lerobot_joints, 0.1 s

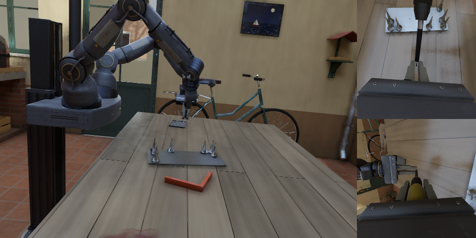R joints 1 42 3 91 30 51 -28, 515 -52 213, -1 70 -71, 16 -70 -69, 35. L joints 16 54 24 93 -3 36 91, 511 50 123, 0 -61 -79, -100 -1 1, 8. Torso joints 547. Base. Camera 482 -1251 415, 0 97 -23, 100 2 9
{"right_j1.pos": 1.3, "right_j2.pos": 42.4, "right_j3.pos": 2.9, "right_j4.pos": 91.0, "right_j5.pos": 29.5, "right_j6.pos": 50.8, "right_j7.pos": -28.3, "right_grip.pos": 31, "left_j1.pos": 16.0, "left_j2.pos": 53.8, "left_j3.pos": 23.8, "left_j4.pos": 92.6, "left_j5.pos": -2.6, "left_j6.pos": 36.1, "left_j7.pos": 91.1, "left_grip.pos": 8, "t1.pos": 547.1, "forward.pos": 0.0, "left.pos": 0.0, "turn_left.pos": 0.0}

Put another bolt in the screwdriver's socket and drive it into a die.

{"right_j1.pos": 1.3, "right_j2.pos": 42.4, "right_j3.pos": 3.0, "right_j4.pos": 91.0, "right_j5.pos": 29.6, "right_j6.pos": 50.6, "right_j7.pos": -28.4, "right_grip.pos": 0, "left_j1.pos": 16.1, "left_j2.pos": 53.9, "left_j3.pos": 23.9, "left_j4.pos": 92.5, "left_j5.pos": -2.6, "left_j6.pos": 36.2, "left_j7.pos": 90.9, "left_grip.pos": 8, "t1.pos": 547.2, "forward.pos": 0.0, "left.pos": 0.0, "turn_left.pos": 0.0}
